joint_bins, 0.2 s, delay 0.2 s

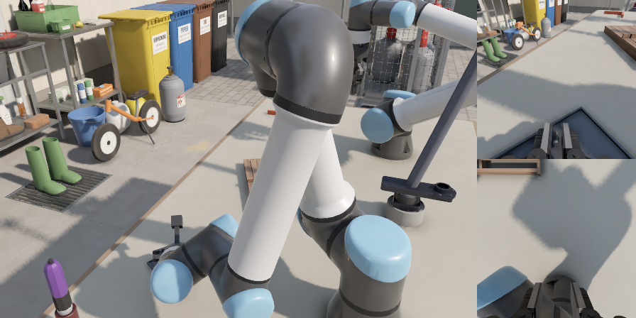R joints -18 -56 131 75 90 -45, 220 -331 1023, -1 0 -100, 45 -89 0, 30. L joints -44 20 142 133 32 57, 506 381 791, 40 -79 -47, -89 -45 0, 10. Camera 72 1046 1454, 34 -82 -47, -93 -38 -2

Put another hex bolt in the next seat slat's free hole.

128 128 128 128 128 128 90 128 129 127 127 129 128 31
